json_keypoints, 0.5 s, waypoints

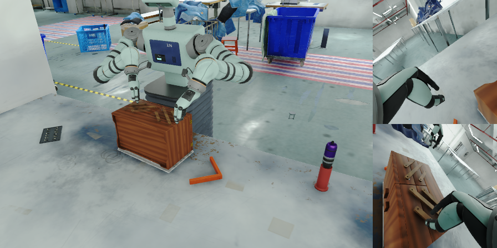R 454 77 224, -4 6 -100, 86 51 0, 6, tips 13 26 104, 13 52 106, 5 36 62. L 608 400 275, -1 -25 -97, -100 0 1, 6, tips 12 -26 104, 13 -53 106, 5 -37 62. Base. Camera 1343 887 750, -74 -46 -49, -51 86 -4
{"right": {"points": [458.1, 69.5, 343.3, 442.5, 70.3, 223.7, 464.6, 83.5, 223.6], "thumb": [12.8, 25.9, 104.3], "index": [12.8, 52.1, 105.9], "middle": [5.5, 36.3, 62.2]}, "left": {"points": [608.9, 429.9, 391.4, 594.5, 399.8, 275.4, 620.9, 399.8, 275.2], "thumb": [12.5, -25.9, 104.4], "index": [12.9, -52.7, 105.6], "middle": [5.5, -37.0, 62.2]}, "base": [0.0, 0.0, 0.000]}

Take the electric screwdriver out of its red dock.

{"right": {"points": [461.6, 59.5, 345.4, 446.5, 61.0, 225.7, 468.4, 73.8, 225.8], "thumb": [13.0, 26.3, 104.3], "index": [12.4, 52.1, 105.8], "middle": [5.5, 36.4, 62.4]}, "left": {"points": [608.9, 430.0, 391.3, 594.4, 399.9, 275.3, 621.0, 399.9, 275.0], "thumb": [12.6, -26.5, 104.4], "index": [12.6, -52.2, 105.5], "middle": [5.6, -37.0, 61.7]}, "base": [-0.1, -0.3, 0.000]}
